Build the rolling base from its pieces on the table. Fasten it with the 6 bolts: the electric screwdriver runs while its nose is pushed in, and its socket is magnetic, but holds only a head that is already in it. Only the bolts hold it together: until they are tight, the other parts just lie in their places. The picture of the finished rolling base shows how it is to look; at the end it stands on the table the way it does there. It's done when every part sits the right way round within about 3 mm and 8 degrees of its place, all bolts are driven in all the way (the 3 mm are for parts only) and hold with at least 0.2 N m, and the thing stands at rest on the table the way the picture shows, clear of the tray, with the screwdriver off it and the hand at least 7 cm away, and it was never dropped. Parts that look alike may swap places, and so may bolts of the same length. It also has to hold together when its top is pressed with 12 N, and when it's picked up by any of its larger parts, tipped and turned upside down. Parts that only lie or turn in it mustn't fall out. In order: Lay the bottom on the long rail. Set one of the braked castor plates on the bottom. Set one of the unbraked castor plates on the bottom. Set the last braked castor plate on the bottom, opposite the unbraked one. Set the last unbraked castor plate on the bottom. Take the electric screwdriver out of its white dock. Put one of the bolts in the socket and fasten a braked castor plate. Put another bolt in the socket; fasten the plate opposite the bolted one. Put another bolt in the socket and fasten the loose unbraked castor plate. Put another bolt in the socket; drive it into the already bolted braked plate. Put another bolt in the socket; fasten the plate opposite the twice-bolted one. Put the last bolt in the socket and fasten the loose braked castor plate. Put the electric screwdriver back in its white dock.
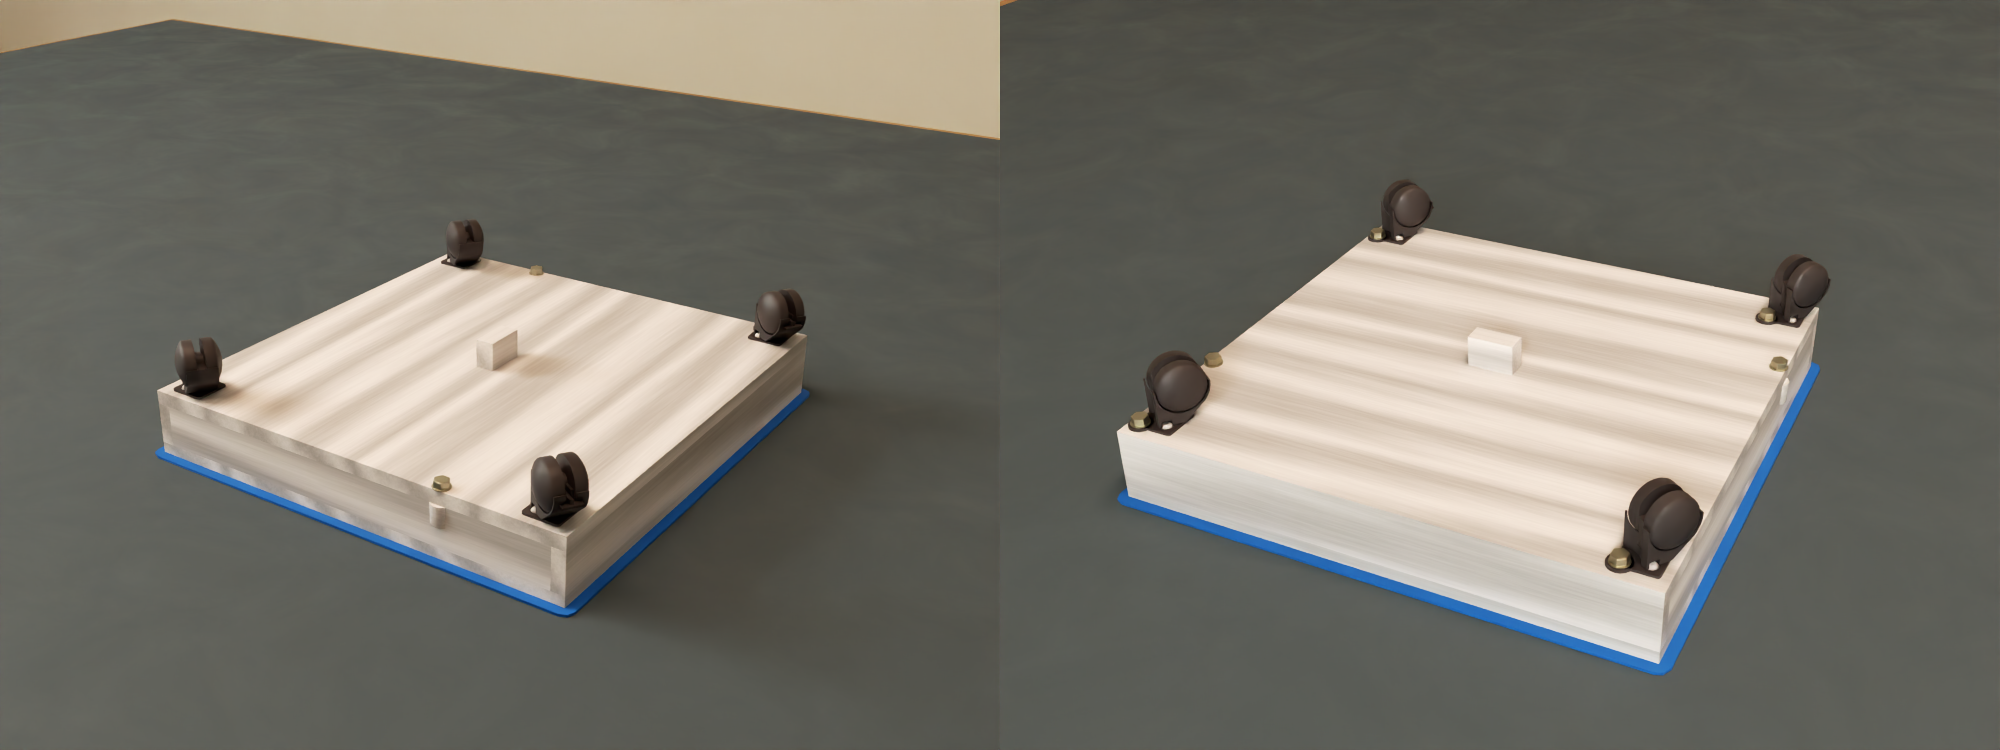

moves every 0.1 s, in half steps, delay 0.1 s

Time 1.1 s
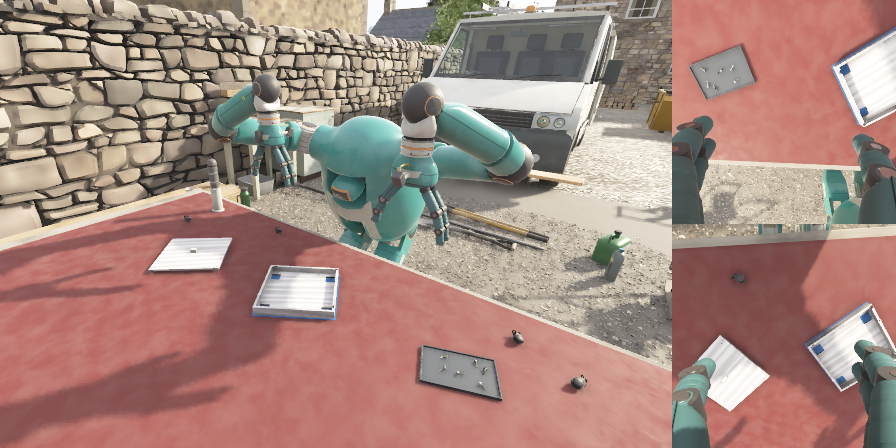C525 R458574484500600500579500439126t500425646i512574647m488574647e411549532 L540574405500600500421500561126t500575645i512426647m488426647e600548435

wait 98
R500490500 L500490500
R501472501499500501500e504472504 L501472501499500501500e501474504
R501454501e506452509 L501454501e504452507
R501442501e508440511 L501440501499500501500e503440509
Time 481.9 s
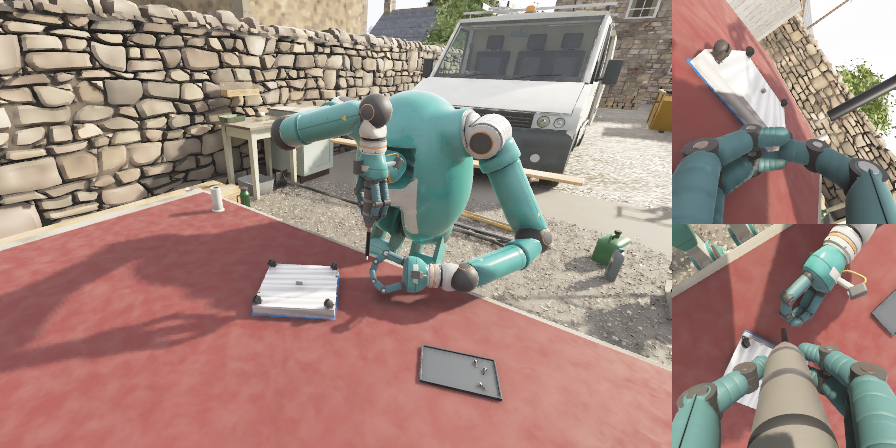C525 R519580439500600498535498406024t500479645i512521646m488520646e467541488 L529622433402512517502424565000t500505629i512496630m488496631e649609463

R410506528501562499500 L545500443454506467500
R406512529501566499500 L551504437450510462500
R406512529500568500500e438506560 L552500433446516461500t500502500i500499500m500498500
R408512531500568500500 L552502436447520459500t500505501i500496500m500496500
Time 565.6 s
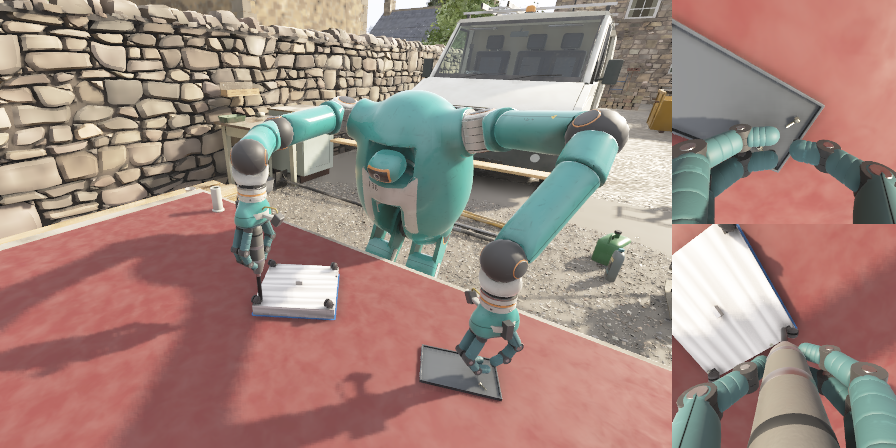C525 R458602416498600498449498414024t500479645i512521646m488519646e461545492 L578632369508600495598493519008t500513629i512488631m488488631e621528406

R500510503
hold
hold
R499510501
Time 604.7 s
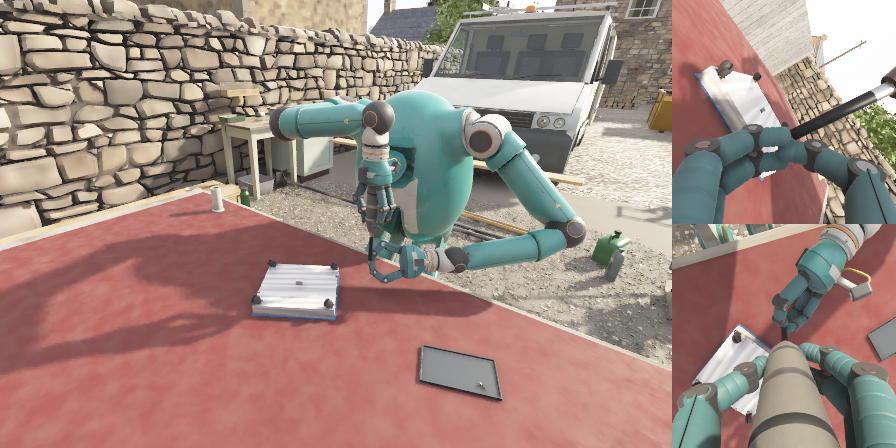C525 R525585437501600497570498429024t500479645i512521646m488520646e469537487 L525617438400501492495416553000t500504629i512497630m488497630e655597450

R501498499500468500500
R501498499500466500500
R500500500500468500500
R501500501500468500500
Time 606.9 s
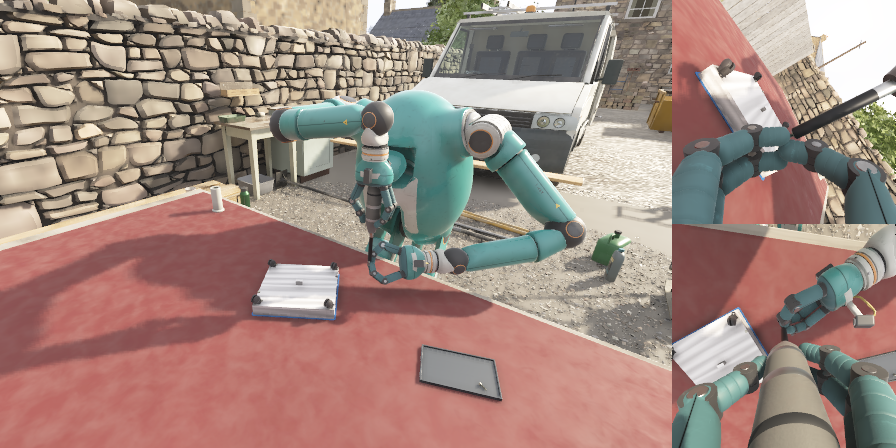C525 R525585436501600498589498454024t500479645i512521646m488520646e469538487 L525619438400501492495415553000t500505629i512496630m488496630e655597449

L500518500t500499500
L500514500t500499500
Lm500500499
Li500500501m500500499
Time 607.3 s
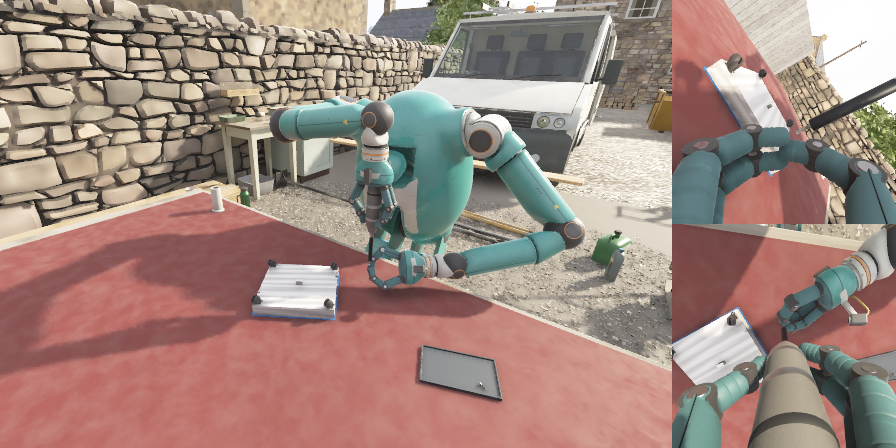C525 R525585436501600498589498454024t500479645i512521646m488520646e469538487 L525622438400501492495415553000t500505629i512496630m488496630e654597449

Lm500500499
Lm500501500
hold
hold
Lm500501500
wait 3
Lt500501500
Lt500501500
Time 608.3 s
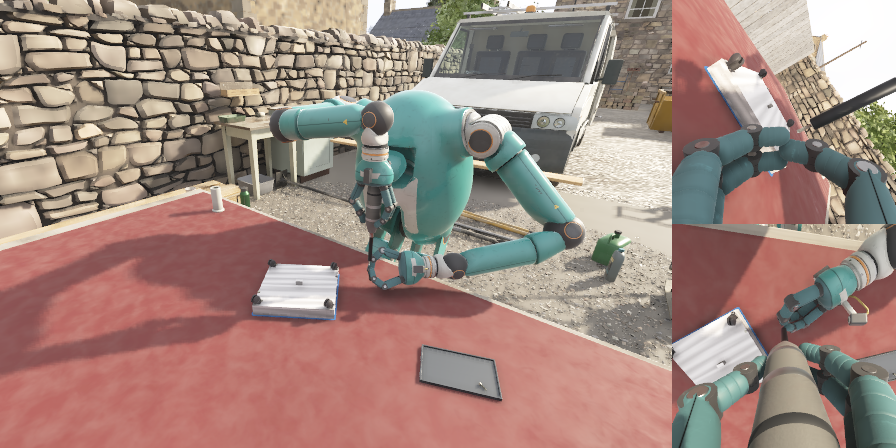C525 R525585436501600498589498454024t500479645i512521646m488520646e469538487 L525622438400501492495415553000t500505630i512496631m488496631e654597449

Lt500500499
Lt500499500
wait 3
Rm500487496
hold
hold
Rt500522490
hold
Rm500487495
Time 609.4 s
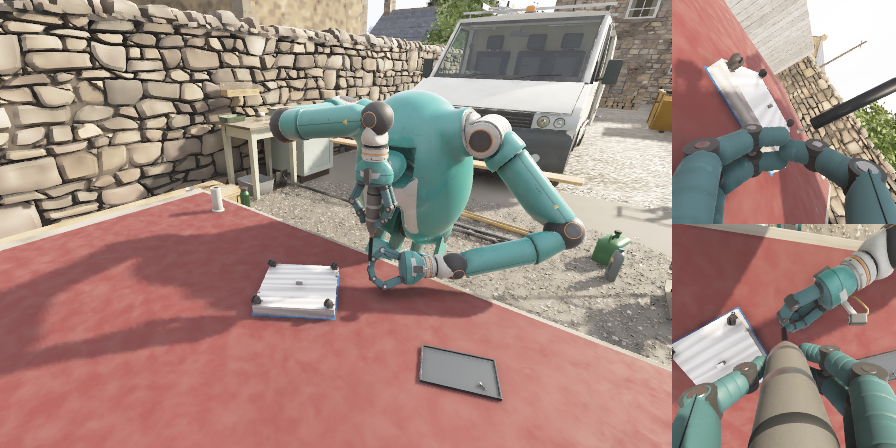C525 R525585436501600498589498454024t500479645i512521646m488519647e469538487 L525622438400501492495415553000t500505630i512496631m488496631e654597449

hold
hold
hold
hold
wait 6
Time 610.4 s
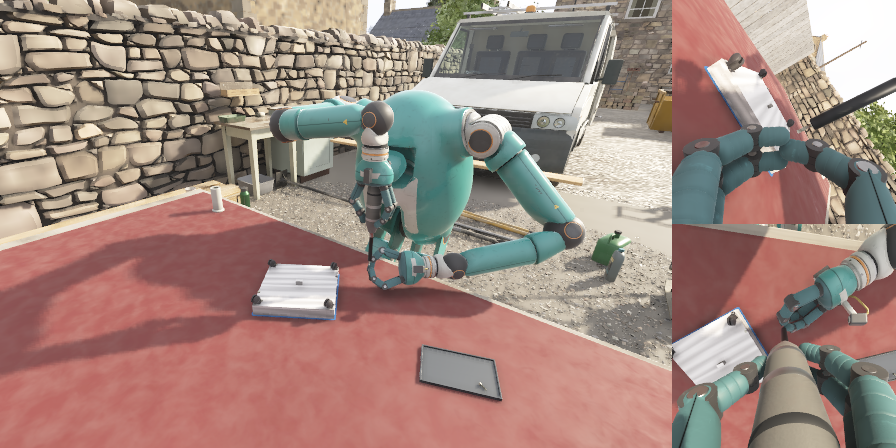C525 R525585436501600498589498454024t500479645i512521646m488519647e469538487 L525622438400501492495415553000t500505630i512496631m488496631e654597449

hold
hold
hold
hold
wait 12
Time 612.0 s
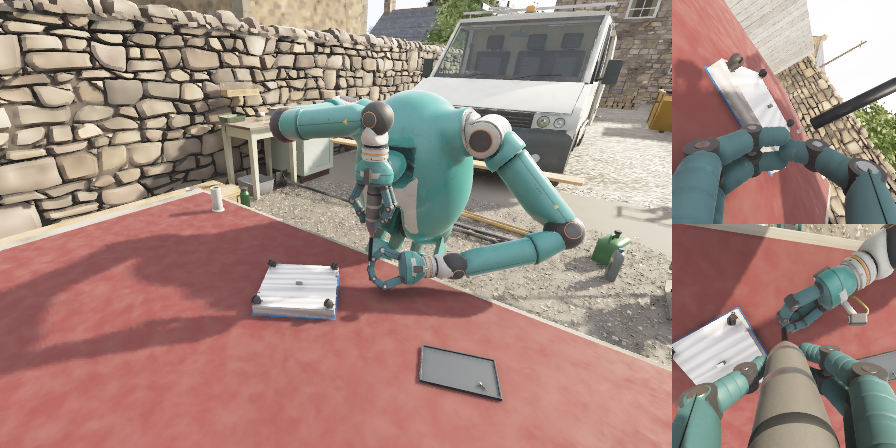C525 R525585436501600498589498454024t500479645i512521646m488519647e469538487 L525622438400501492495415553000t500505630i512496631m488496631e654597449

hold
hold
hold
hold
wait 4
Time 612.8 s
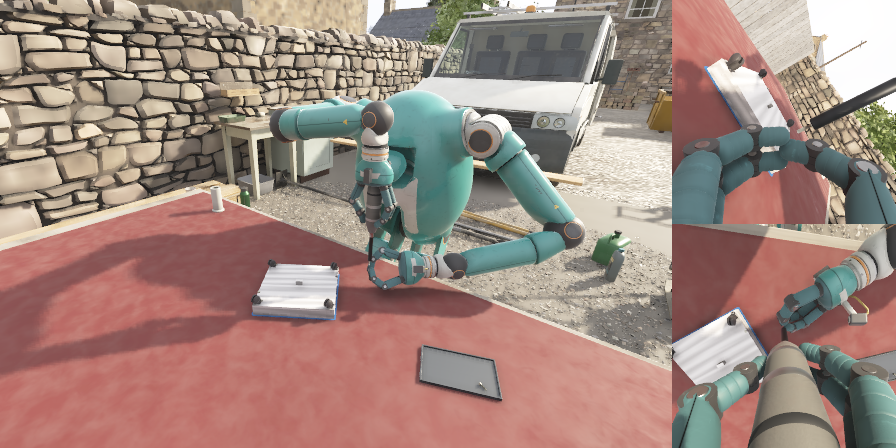C525 R525585436501600498589498454024t500479645i512521646m488519647e469538487 L525622438400501492495415553000t500505630i512496631m488496631e654597449

hold
hold
hold
hold
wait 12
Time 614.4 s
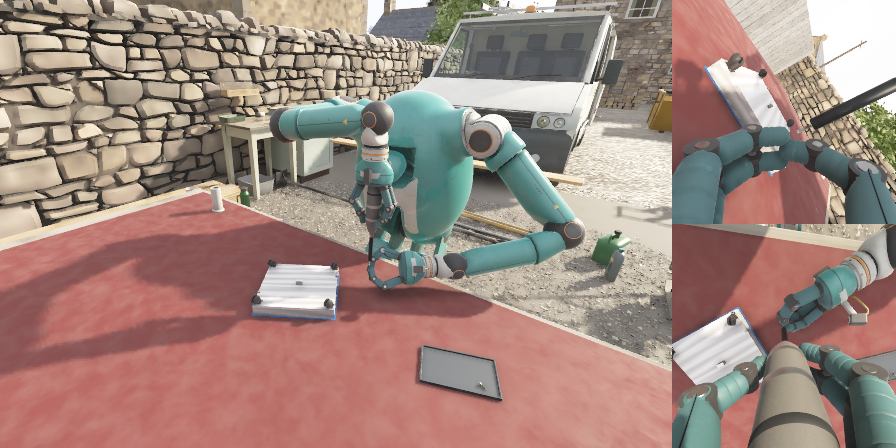C525 R525585436501600498589498454024t500479645i512521646m488519647e469538487 L525622438400501492495415553000t500505630i512496631m488496631e654597449

hold
hold
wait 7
R500488503 L503500494499500499500
R500472503500498500500 L509500489496500493500
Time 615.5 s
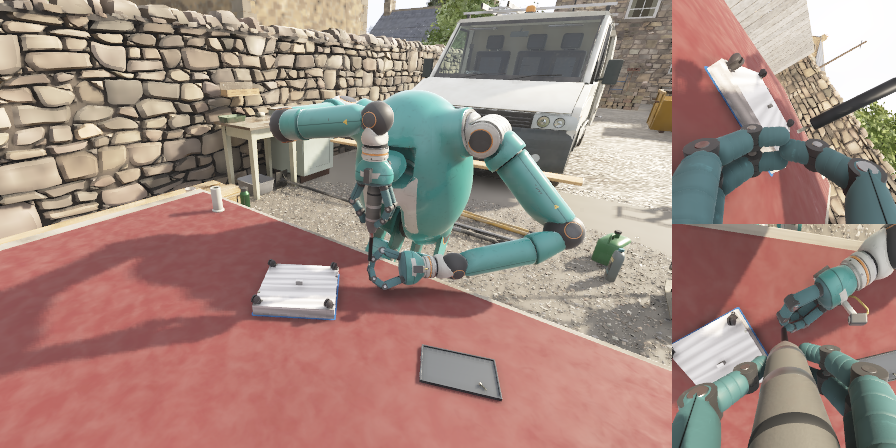C525 R525584437501600498589498454024t500479645i512521646m488519647e469538487 L525622438400501492495416554000t500505630i512496631m488496631e654597448

R487474510500482500500 L516500476489498486500
R471490522500460500500m500486495 L526502461483498477500
R458508532501444501500 L535504447478500466500
R456516535501436501500 L544502433472502457500
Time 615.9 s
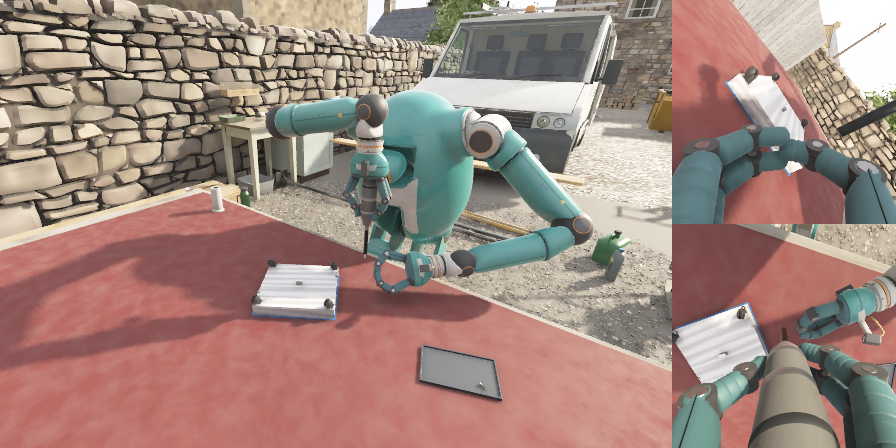C525 R519582442501600498599499484024t500479645i512521646m488519647e464538490 L532623428403521490478427565000t500505630i512496631m488496631e659591446

R454520536501434499500 L549502424470504451500t500501500i500499500m500499500
R454520536501434499500 L551504420468506450500
R454520536500434500500 L551504420468510450500t500505500i500495500m500495500
R456522535500436500500 L550504419471514450500t500503500i500497500m500497500
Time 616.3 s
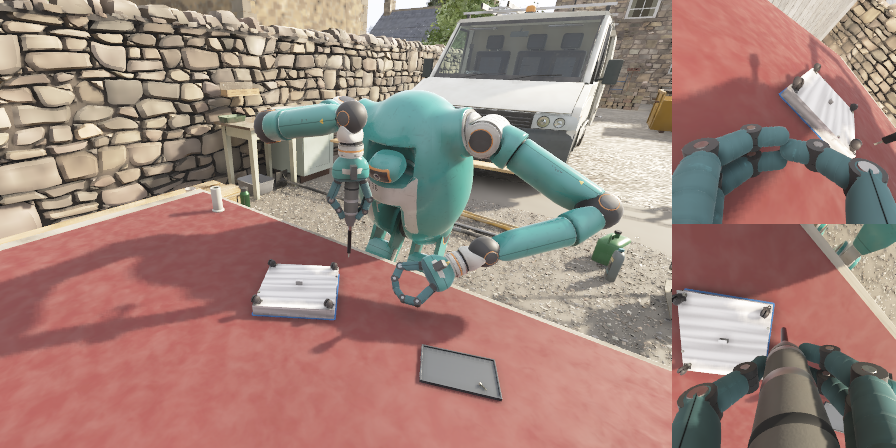C525 R510586449502600499596498527024t500479645i512521646m488519647e454542498 L542624413414549488462452579000t500506630i512495631m488495631e662571434

R464526529501448501500 L551504417474516447500t500505500i500494500m500495500
R477528519501464501500 L552504416475518446500t500501500i500499500m500499500
R490526510500482500500 L554504417477520447500t500503500i500497500m500497500
R497524503501494499500 L551504417480522447500t500501500i500499500m500499500
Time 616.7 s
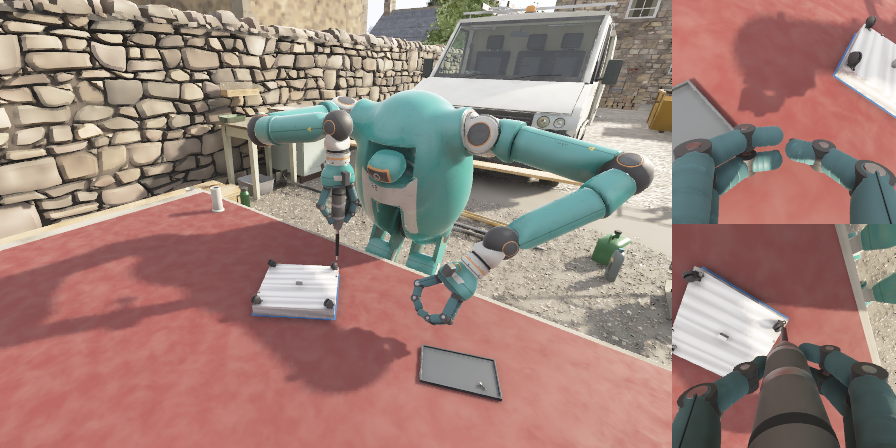C525 R505593453502600500585498553024t500479645i512521646m488519647e449546503 L554626395437576486461484591001t500510630i512491631m488491631e655547421

R500514500 L550506419483524447500t500503500i500497500m500497500
R500504500500500500500 L548506420485528447500t500500499i500499500m500499500
L550506419488530447500t500502500i500498500m500498500
R500498500 L550506419491530448500t500501500i500499500m500499500
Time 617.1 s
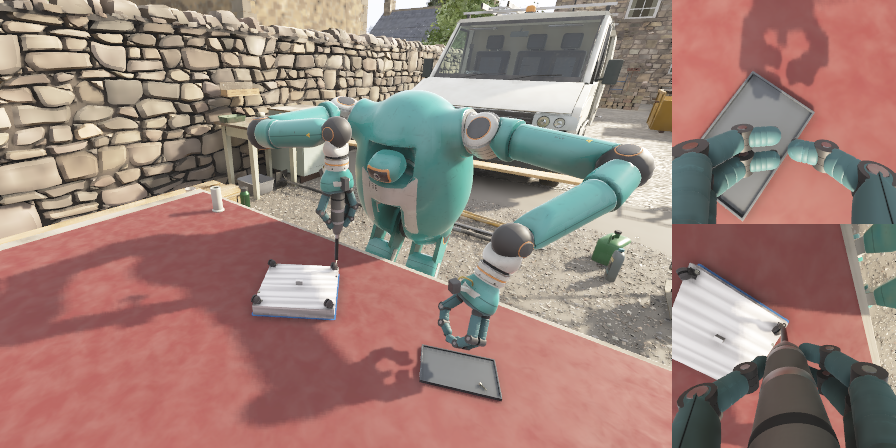C525 R505595454502600500584498553024t500479645i512521646m488519647e449547504 L567628375471595486481509598006t500512629i512489631m488489631e647546416

L548508423495528449500t500502500i500498500m500498500
L545508426498528452500
L532514444498522463500
L516524471498512480500
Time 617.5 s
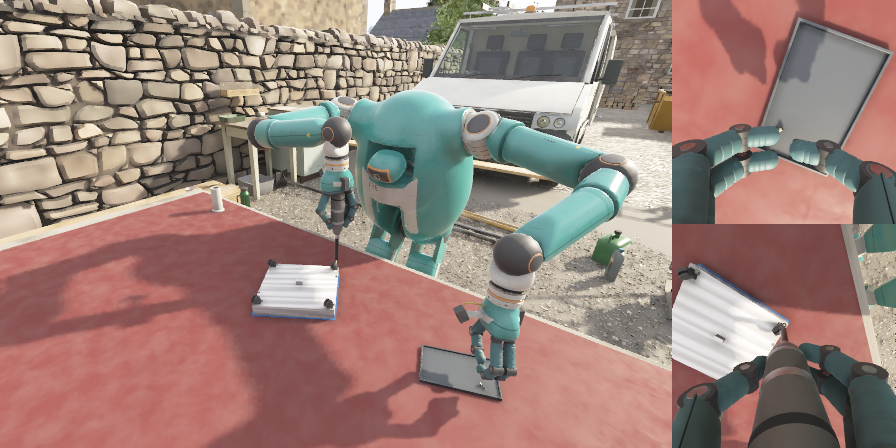C525 R505595453502600500585498553024t500479645i512521646m488519647e449547504 L575629362496599488501512599009t500514629i512488631m488488631e636550411

L507522490
L503510497
hold
hold
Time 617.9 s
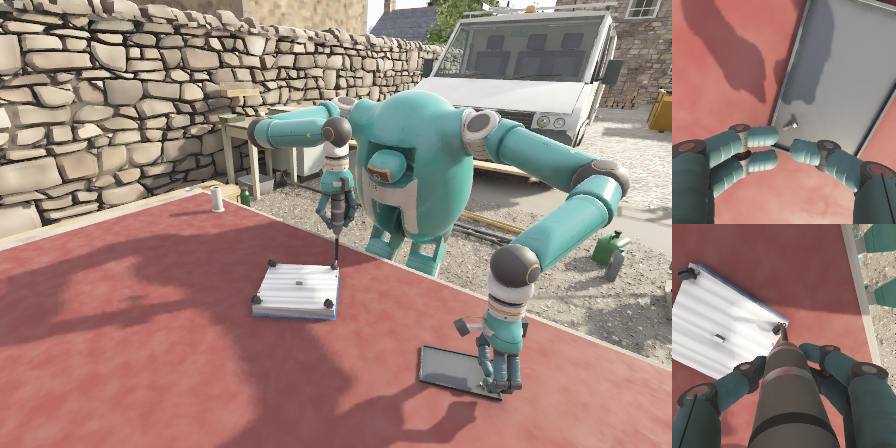C525 R505595453502600500585498553024t500479645i512521646m488519647e449547504 L576632361499599487503513599009t500514629i512487631m488488631e634552410

hold
hold
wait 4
L500500500501500499500
hold
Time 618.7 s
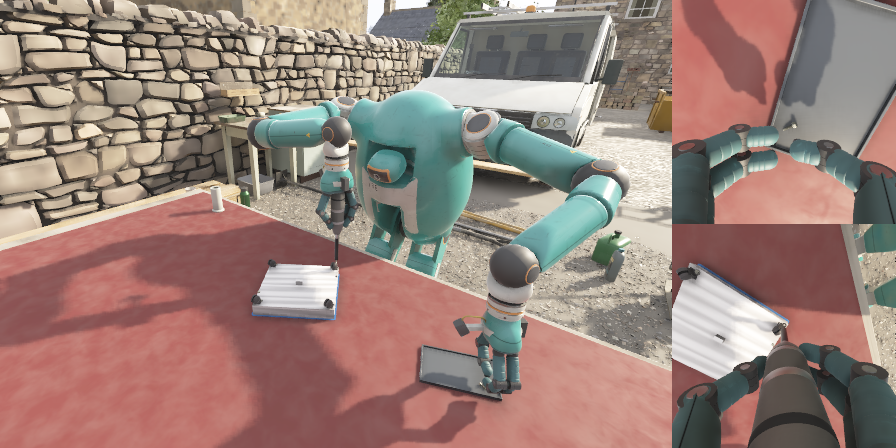C525 R505595453502600500585498553024t500479645i512521646m488519647e449547504 L576632361499599487503513599009t500514629i512487631m488488631e634552410

L500500500500500500500
hold
hold
hold
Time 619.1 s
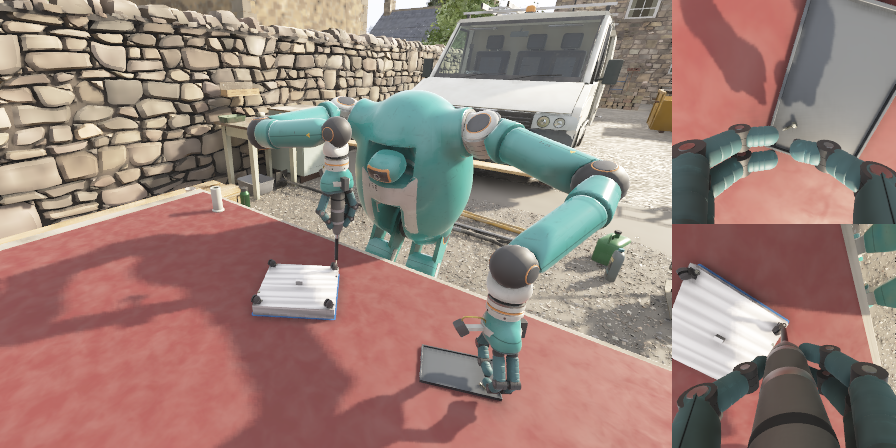C525 R505595453502600500585498553024t500479645i512521646m488519647e449547504 L576632361500599488503512599009t500514629i512487631m488488631e634552410

hold
hold
hold
hold
hold
Rm500486494
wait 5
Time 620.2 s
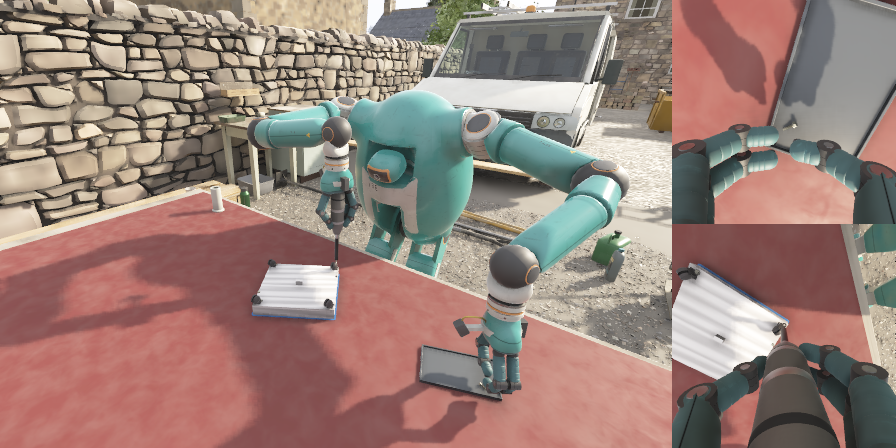C525 R505595453502600500585498553024t500479645i512521646m488519646e449547504 L576632361500599488503512599009t500514629i512487631m488488631e634552410

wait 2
R501504501
R503510503
R503512503
R501510501
R500508500
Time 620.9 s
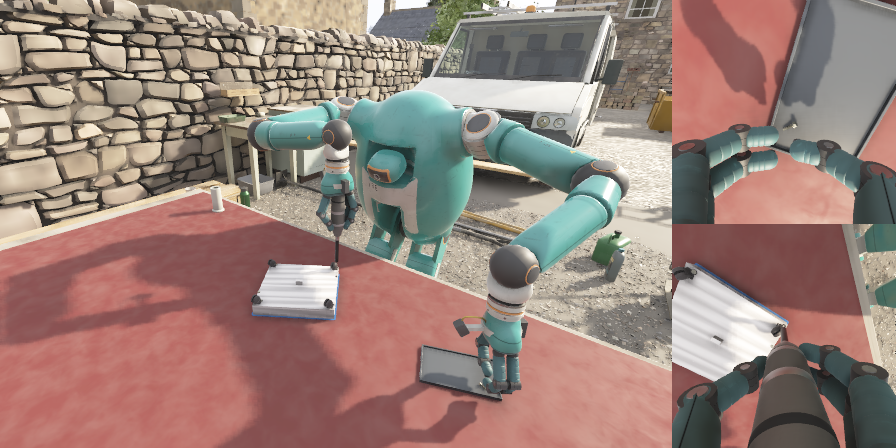C525 R505597454502600500585498553024t500479645i512521646m488519646e449549504 L576632361500599488503512599009t500514629i512487631m488488631e634552410

R500506500
R500504500
hold
Rt500521491
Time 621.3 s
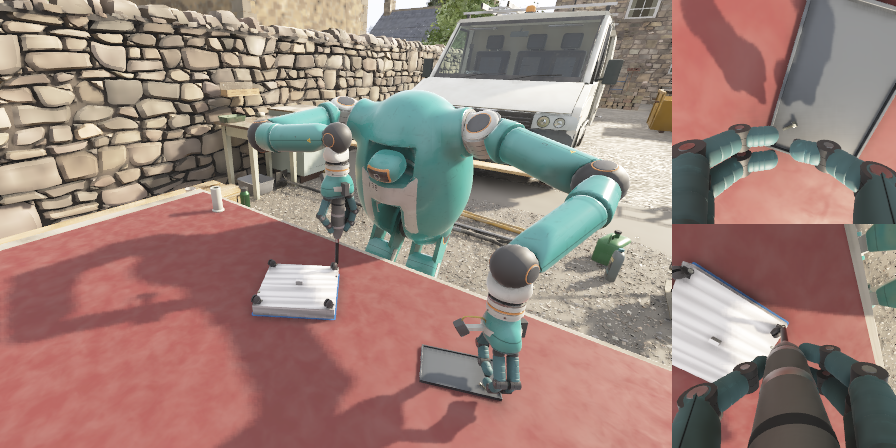C525 R505598454502600500585498553024t500479645i512521646m488519646e449549504 L576632361500599488503512599009t500514629i512487631m488488631e634552410

hold
R500500500
R501500501
R501498501
hold
R499498501
hold
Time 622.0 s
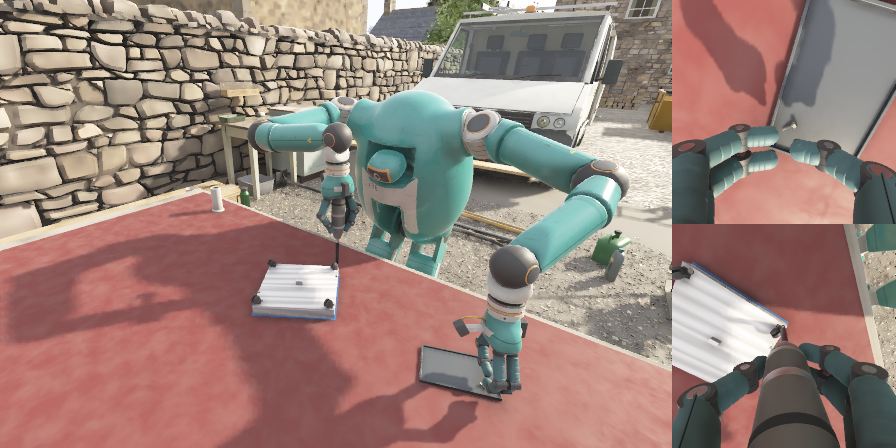C525 R505598454502600500585498553024t500479645i512521646m488519646e449549504 L576632361500599488503512599009t500514629i512487631m488488631e634552410

R499498499
hold
R500498497
R501500499
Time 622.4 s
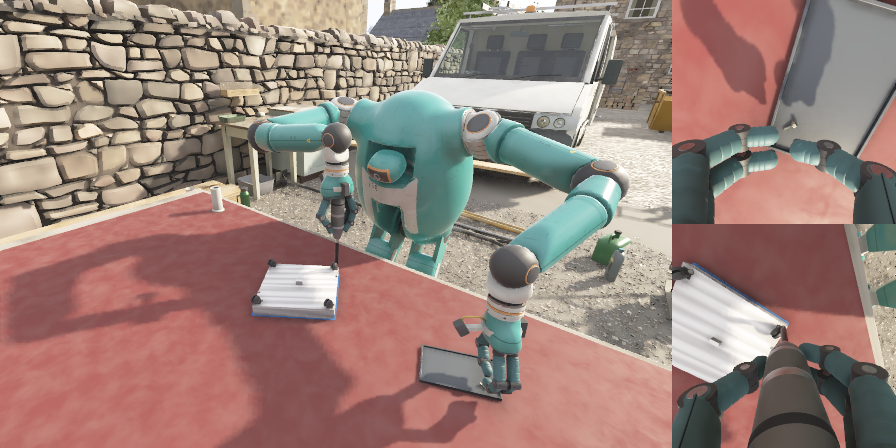C525 R505598454502600500585498553024t500479645i512521646m488519646e449549504 L576632361500599488503512599009t500514629i512487631m488488631e634552410

hold
R503500500
R501500501
R501500501
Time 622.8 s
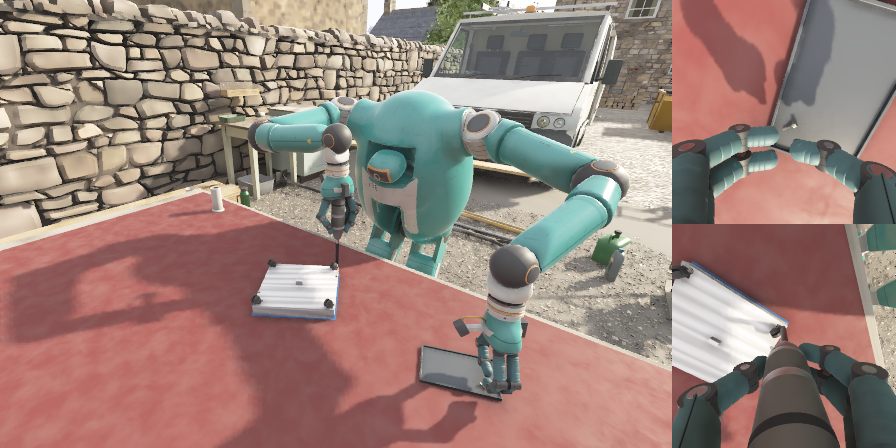C525 R505599454502600500585498553024t500479645i512521646m488519646e449550504 L576632361500599488503512599009t500514629i512487631m488488631e634552410

R500500500
R500500500
R499500499
R499500499
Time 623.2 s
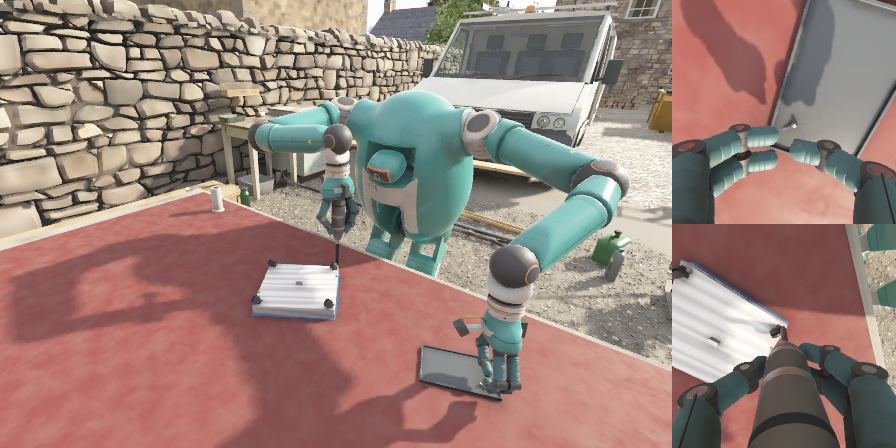C525 R505599454502600500585498553024t500479645i512521646m488519646e449550504 L576632361500599488503512599009t500514629i512487631m488488631e634552410

R499500499
R501500499
R501500499
R501500499
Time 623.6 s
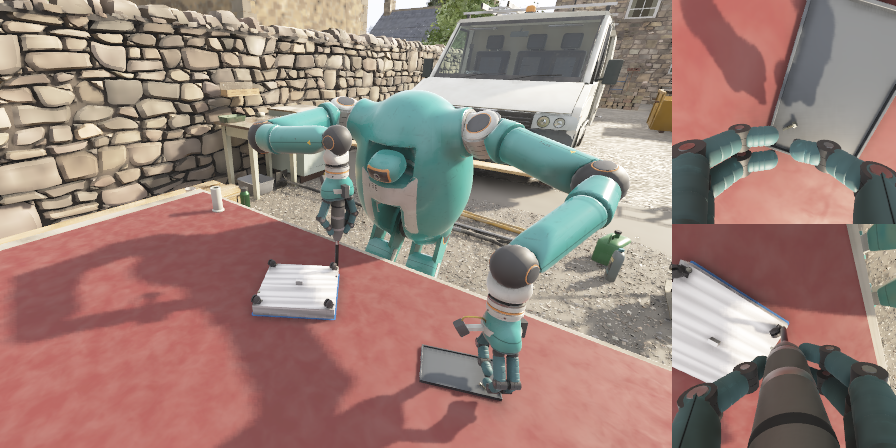C525 R505600453502600500585498553024t500479645i512521646m488519646e449550504 L576632361500599488503512599009t500514629i512487631m488488631e634552410

R501500501
hold
R500500503
hold
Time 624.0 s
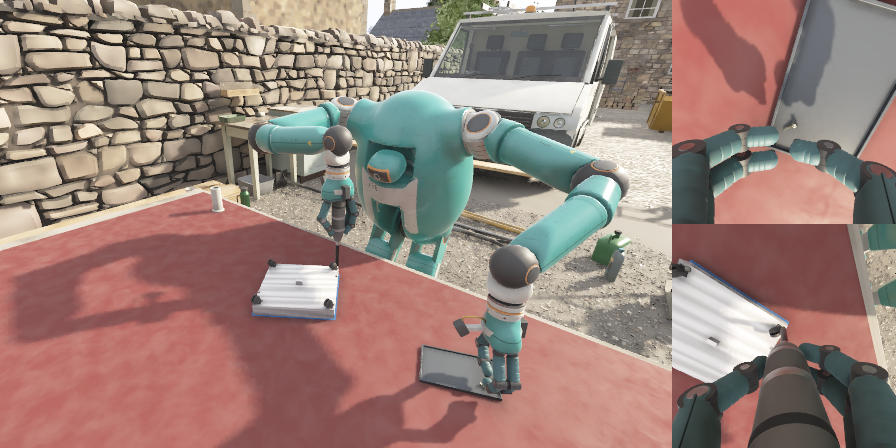C525 R505600453502600500585498553024t500479645i512521646m488519646e449550504 L576632361500599488503512599009t500514629i512487631m488488631e634552410

hold
hold
R500500500
hold
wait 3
